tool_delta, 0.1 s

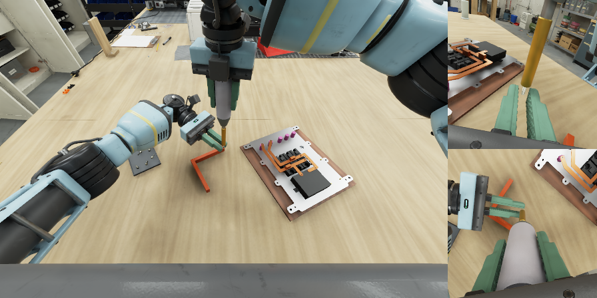R 0 237 319, 0 100 0, 98 0 -22, 36. L -9 400 325, 77 20 -61, -62 0 -78, 12. Base. Head 0 52. Camera 509, 0 79 61, 100 0 0

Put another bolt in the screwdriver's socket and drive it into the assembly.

R500500499500500500484 L500500499500500500506 B500500500
